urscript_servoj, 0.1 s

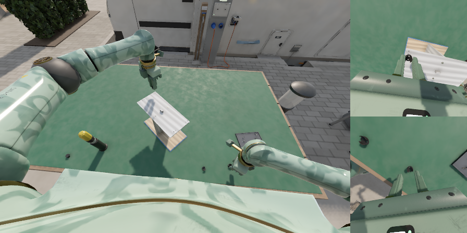R joints 26 61 -70 122 66 -86 30, 257 -273 56, 0 -1 -100, 85 -53 0, 31. L joints 82 23 -83 66 113 -106 33, 571 165 251, 1 0 -100, -67 -74 0, 19. Torso joints 412. Base. Head 5 57. Camera 113 6 676, 54 5 -84, 9 -100 0
servoj([0.4496, 1.0675, -1.2292, 2.1313, 1.1464, -1.5011, 0.5293]) # right
rq_move(184) # right
servoj([1.4369, 0.4041, -1.4464, 1.1466, 1.9739, -1.8533, 0.5837]) # left
rq_move(211) # left
set_torso([0.412])
set_base([0.000, 0.000, 0.0000])
set_head([0.0943, 0.9914])

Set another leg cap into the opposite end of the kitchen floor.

servoj([0.4471, 1.0620, -1.2292, 2.1177, 1.1417, -1.4923, 0.5243]) # right
rq_move(191) # right
servoj([1.4313, 0.4024, -1.4463, 1.1433, 1.9672, -1.8471, 0.5792]) # left
rq_move(255) # left
